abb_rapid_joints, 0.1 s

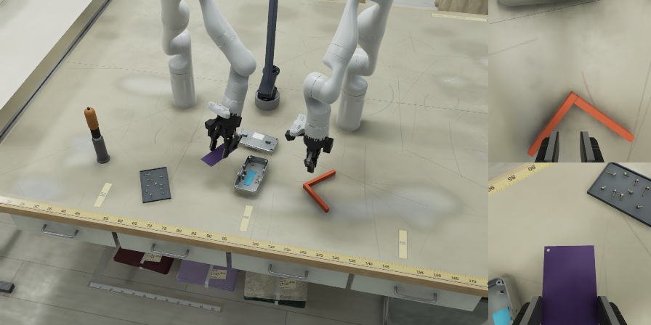R joints 28 34 -35 117 63 53 42, 405 -93 114, 39 -20 -90, -53 -85 -4, 51. L joints 1 26 -20 112 12 44 74, 432 225 131, 0 0 -100, -98 20 0, 20. Camera 1592 258 1328, -68 -15 -72, -21 98 -1
T_ROB_R: MoveAbsJ [27.8,34.3,-35.3,117.0,62.7,52.7,41.7], vmax, fine, tool0;
T_ROB_R: g_MoveTo 50.7;
T_ROB_L: MoveAbsJ [1.0,25.9,-19.7,112.2,12.0,44.0,73.8], vmax, fine, tool0;
T_ROB_L: g_MoveTo 19.9;

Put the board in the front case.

T_ROB_R: MoveAbsJ [29.7,37.6,-37.6,112.9,65.9,53.0,48.1], vmax, fine, tool0;
T_ROB_R: g_MoveTo 41.0;
T_ROB_L: MoveAbsJ [1.0,25.9,-19.7,112.2,12.1,43.9,73.8], vmax, fine, tool0;
